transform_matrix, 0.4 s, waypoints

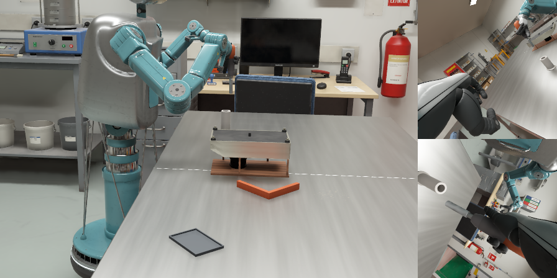R 506 -31 1046, 80 45 -39, -52 85 -9, 0, tips 65 96 79, 21 31 72, 5 30 68. L 401 420 1012, 35 -24 -91, -74 52 -42, 15, tips 17 -25 106, 17 -68 108, 7 -44 74. Base. Camera 518 -2195 1323, -6 96 -26, 100 7 2
right matrix: -0.284 -0.524 0.803 0.506 -0.277 0.847 0.454 -0.031 -0.918 -0.093 -0.386 1.046; gripper: 0.000; thumb: 0.065 0.096 0.079; index: 0.021 0.031 0.072; middle: 0.005 0.030 0.068
left matrix: -0.573 -0.742 0.348 0.401 -0.819 0.520 -0.242 0.420 -0.002 -0.424 -0.906 1.012; gripper: 0.015; thumb: 0.017 -0.025 0.106; index: 0.017 -0.068 0.108; middle: 0.007 -0.044 0.074
base: 0.000 0.000 0.000

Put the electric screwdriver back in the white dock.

right matrix: -0.214 -0.692 0.689 0.483 -0.330 0.715 0.616 0.027 -0.919 -0.096 -0.382 0.993; thumb: 0.064 0.096 0.080; index: 0.022 0.032 0.065; middle: 0.005 0.035 0.058
left matrix: -0.573 -0.741 0.349 0.401 -0.819 0.519 -0.243 0.420 -0.001 -0.425 -0.905 1.012; gripper: 0.016; index: 0.017 -0.067 0.108
